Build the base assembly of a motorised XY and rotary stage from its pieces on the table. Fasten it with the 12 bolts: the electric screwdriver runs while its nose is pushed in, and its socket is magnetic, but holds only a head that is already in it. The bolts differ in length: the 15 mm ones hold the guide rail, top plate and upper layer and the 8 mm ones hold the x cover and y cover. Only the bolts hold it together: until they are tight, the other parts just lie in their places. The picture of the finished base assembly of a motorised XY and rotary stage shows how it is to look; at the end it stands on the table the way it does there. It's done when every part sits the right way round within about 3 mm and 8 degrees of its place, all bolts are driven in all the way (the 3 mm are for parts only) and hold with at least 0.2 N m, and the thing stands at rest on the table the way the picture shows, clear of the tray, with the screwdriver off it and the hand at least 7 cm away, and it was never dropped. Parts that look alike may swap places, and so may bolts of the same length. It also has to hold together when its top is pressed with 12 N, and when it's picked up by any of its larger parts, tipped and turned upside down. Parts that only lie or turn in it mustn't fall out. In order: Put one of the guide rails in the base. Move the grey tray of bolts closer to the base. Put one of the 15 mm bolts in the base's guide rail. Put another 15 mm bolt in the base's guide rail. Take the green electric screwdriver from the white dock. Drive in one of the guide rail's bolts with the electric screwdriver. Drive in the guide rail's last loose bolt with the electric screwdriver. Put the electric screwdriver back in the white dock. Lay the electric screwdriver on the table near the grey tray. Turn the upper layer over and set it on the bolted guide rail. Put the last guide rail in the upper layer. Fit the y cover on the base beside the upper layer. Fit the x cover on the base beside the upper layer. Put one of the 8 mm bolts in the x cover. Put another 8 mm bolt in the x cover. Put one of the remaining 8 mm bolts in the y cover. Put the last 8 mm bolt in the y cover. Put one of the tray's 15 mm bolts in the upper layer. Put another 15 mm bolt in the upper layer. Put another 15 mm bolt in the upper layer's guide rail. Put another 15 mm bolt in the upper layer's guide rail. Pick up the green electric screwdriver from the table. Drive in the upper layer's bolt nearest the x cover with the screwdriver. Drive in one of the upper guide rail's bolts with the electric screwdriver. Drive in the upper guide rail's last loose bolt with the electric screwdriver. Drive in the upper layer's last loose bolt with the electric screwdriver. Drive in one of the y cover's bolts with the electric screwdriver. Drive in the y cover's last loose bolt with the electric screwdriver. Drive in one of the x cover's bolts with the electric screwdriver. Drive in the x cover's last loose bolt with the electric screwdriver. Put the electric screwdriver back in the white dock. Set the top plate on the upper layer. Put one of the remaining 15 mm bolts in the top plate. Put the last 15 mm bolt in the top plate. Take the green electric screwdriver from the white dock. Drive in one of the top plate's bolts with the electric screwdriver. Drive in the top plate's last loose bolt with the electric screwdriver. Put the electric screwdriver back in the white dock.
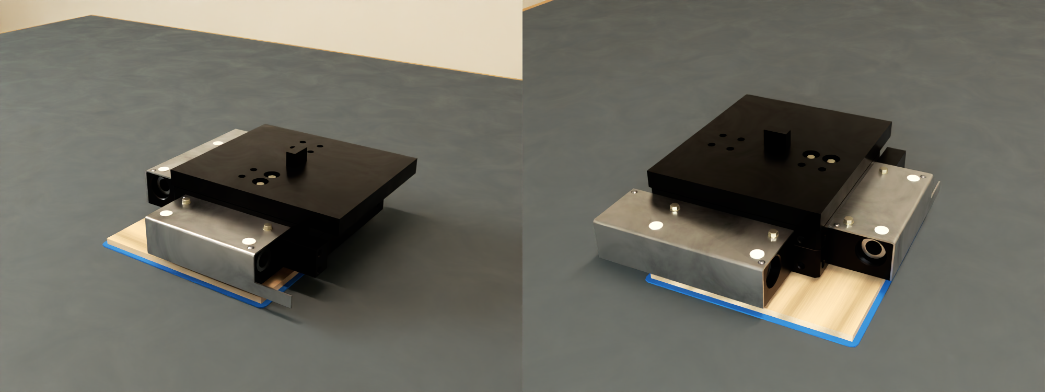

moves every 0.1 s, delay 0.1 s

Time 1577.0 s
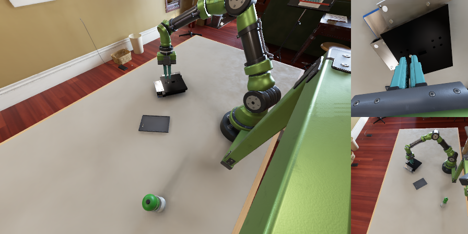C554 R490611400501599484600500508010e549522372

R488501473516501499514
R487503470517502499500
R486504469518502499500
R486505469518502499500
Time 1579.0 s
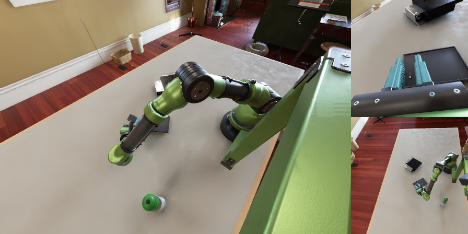C554 R461622334506542590600499493024e511548307

R499507497e496510500
R500504500
hold
hold
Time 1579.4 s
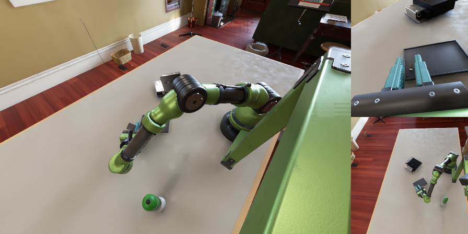C554 R460626331506538592600500493024e509553306

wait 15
R500500500500500500486
R500500501
R500501501
R500502501
R500503502501501501500
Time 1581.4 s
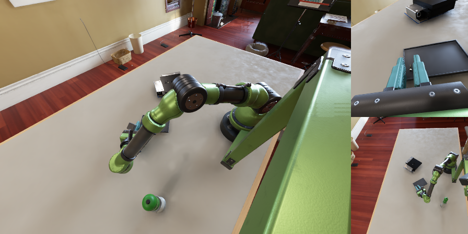C554 R460626332506538592600500493012e509553306

R499503502
R499503502
R500502502500501500500
R500502502
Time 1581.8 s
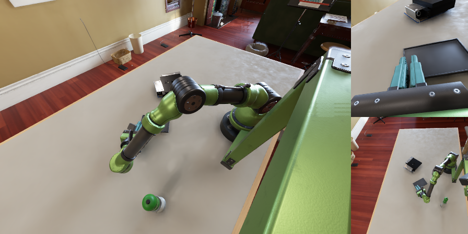C554 R460627333507537592600501492010e508554306

R500503501
R501503500
R502501500
R502500500
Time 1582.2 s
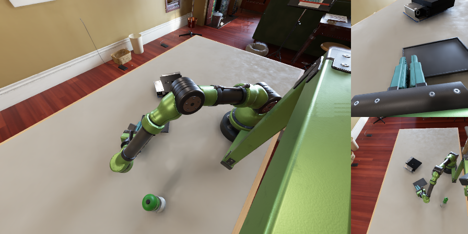C554 R460628333508537592600501491010e508555307

R501500500
hold
R501501499
R500502499
R500503499
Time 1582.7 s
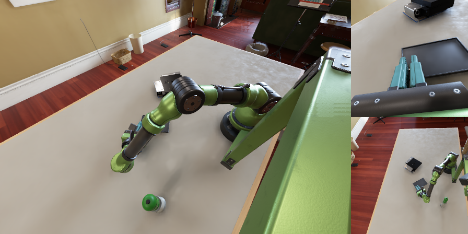C554 R461628333508537592600501491010e508555307

R500502499
R500502499
hold
R500501499
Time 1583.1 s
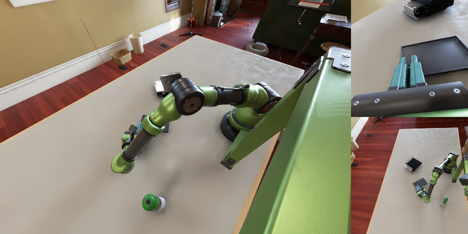C554 R461630332508537592600501491010e508556306

hold
R500500500
hold
Re510499475
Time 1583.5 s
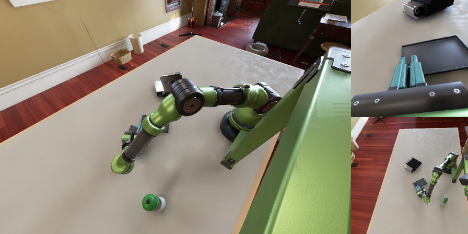C554 R461630332508537592600501491010e508556306

hold
hold
hold
R500500500500500500490
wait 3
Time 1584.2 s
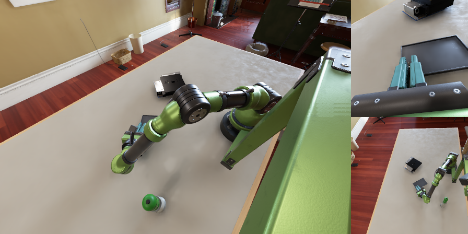C554 R461630332508537592600501491010e510556300

hold
hold
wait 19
R500498500
R501494503499500500500e499492509
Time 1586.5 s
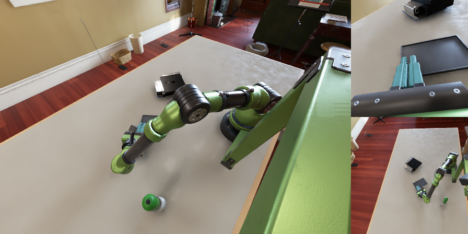C554 R461630332508537592600501491006e510556300

R503489507496500501500e499482519
R505486513493500501500
R507484520489500502500e507464532
R510485527486501502500
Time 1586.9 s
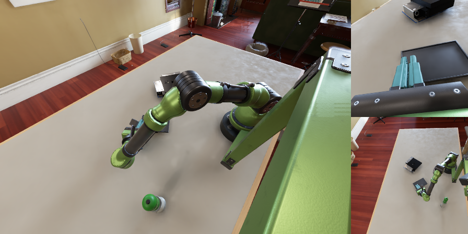C554 R462625335507543590600501492006e511548306

R512486531483501502500
R512488532482501503500
R512490532482501503500
R512492532482501502500
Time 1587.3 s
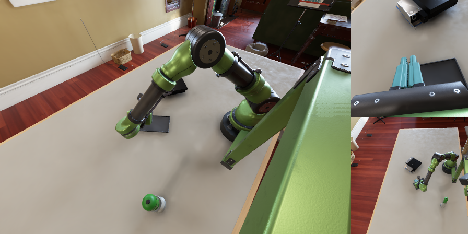C554 R467619348506563577599503490006e518531324

R512492532482501502500
R512492532482501503500
R513493532482501503500
R513494532482501502500
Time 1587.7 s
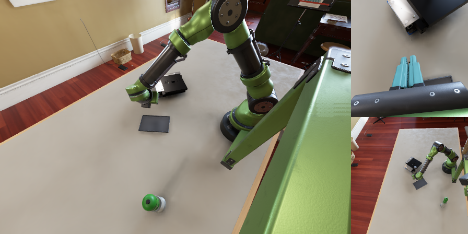C554 R472616363503582557599504488006e530520340

R512494532482501502500
R512493531482501502500
R512493531482501502500
R512495531482501502500
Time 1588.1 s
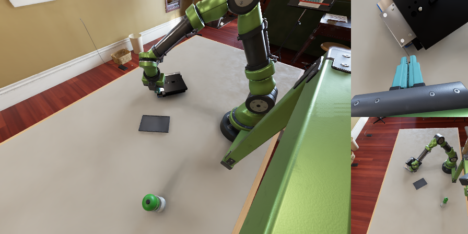C554 R478613377501595532599504486006e542515352

R512496531482501502500
R513498530483501502500
R512501529483501502500e513513533
R511504526485500502500
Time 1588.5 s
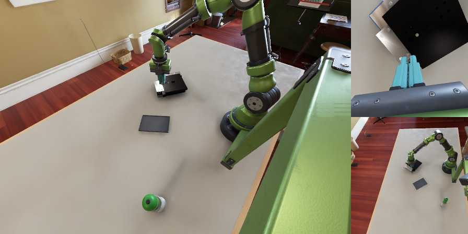C554 R484611391499600506599502483006e549517364

R509507521488500501500
R506508514492500501500
R503508507496500500500
R501507503
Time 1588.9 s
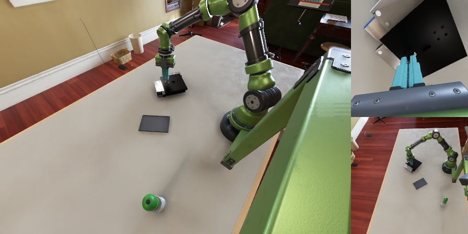C554 R487613400496599487598501482006e552523375

R500505501
hold
hold
hold
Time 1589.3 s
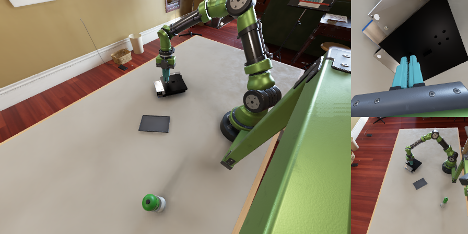C554 R488615401497599486598501482006e551524377

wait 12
R500501500
R500502499501500501500
hold
hold
hold
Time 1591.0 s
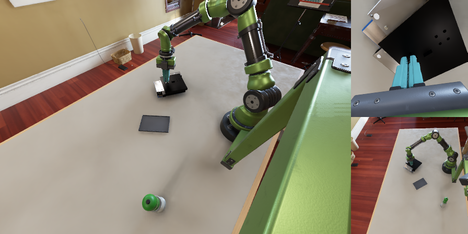C554 R488616400496599487598502483006e552524376

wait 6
R500501500
R500504500
R500505500
hold
hold
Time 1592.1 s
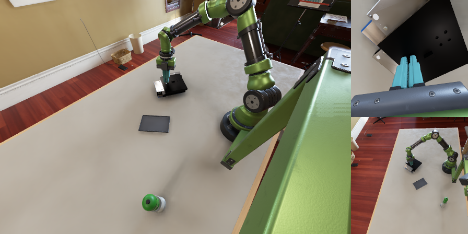C554 R488617400496599487598502483006e551525377

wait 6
R500500500500500500514
R500500500500500500504
hold
hold
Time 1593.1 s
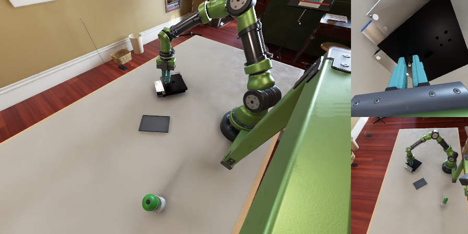C554 R488617400496599487598502482020e551525377

hold
hold
hold
hold
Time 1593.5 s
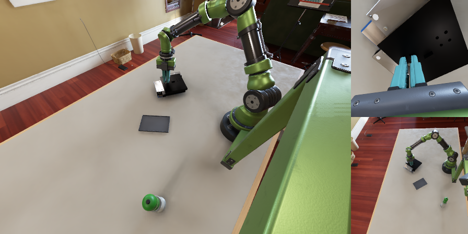C554 R488617400496599487598502482010e551525377

hold
hold
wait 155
R500498500
R500496500
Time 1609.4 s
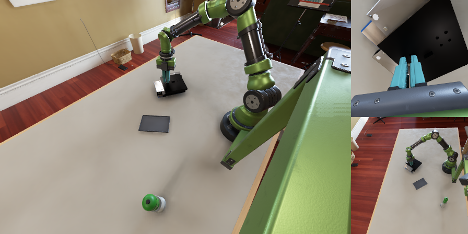C554 R488617400496599487598502482010e551525377

R500492500
R500489500
R500486499500501500500
R499485497500502499500
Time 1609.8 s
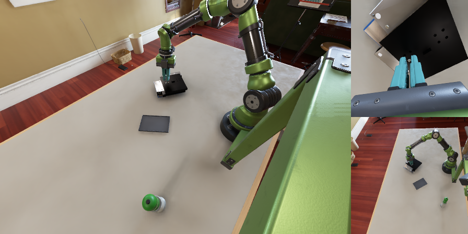C554 R488613400496599487598502482010e552523376

R498486491499504498500
R497487484498507496500
R496489476498510494500
R494490469497513492500
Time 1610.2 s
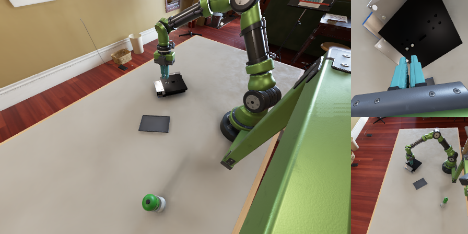C554 R487607395499599486596497474010e552521372

R492492465496515491500
R491493464497515491500
R491494463497515490500
R490494462497515490500
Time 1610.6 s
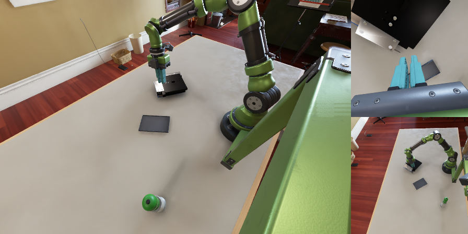C554 R483603378510597479585481451010e545519366

R489494462498516490500
R489494462499516490540
R489494461499515489540
R489494460499514489540
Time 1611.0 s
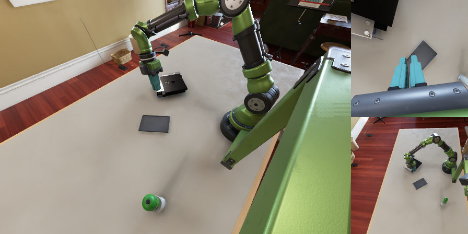C554 R478601363518595475570470435010e540520362

R490494459499514489540
R491494458499515489529
R491494458500515489500
R491494458501514489500
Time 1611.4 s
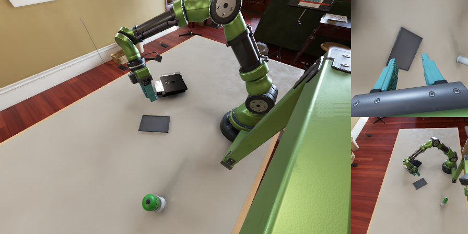C554 R474598344527591469547459422050e533523356

R491494457501514488500
R492495456501514488500
R494495455501514488500
R494495455502513488500
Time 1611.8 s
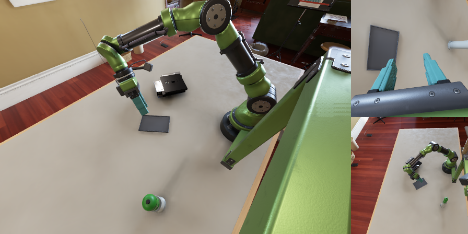C554 R470596325536586463521454414056e525526349

R495495455502513487500
R496494456502513487500
R497494456503513487500
R499495456503512487500
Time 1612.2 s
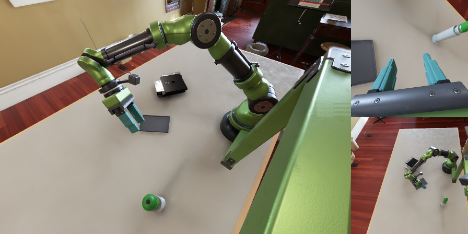C554 R468593305545579458494456410056e519531341

R501495456504512487500
R502495457504512487500
R504496458504511487500
R505495459504511486500
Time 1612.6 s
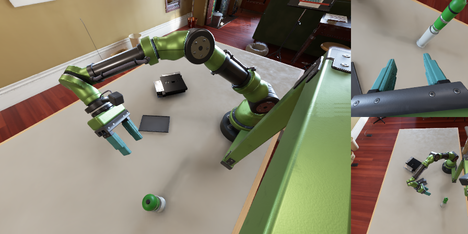C554 R469591286552572454470465411056e514536331

R507495461505511486500
R509496463505511486500
R512496465505510486500
R513497469505510486500
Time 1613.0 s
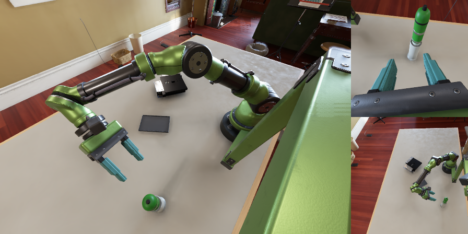C554 R473589268559563450449481416056e511540323

R514498474505509487500
R513499480504507489500
R511499487503504493500
R507500492502503496500
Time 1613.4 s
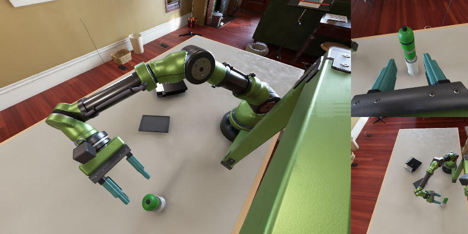C554 R479588258564556447438497422056e512540317

R503500496
R501500500500500499500
hold
hold
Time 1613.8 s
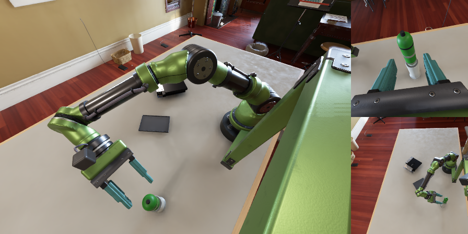C554 R480588257565555447436500423056e513539316

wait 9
R501501499
R503502497
R507505494
R511508491
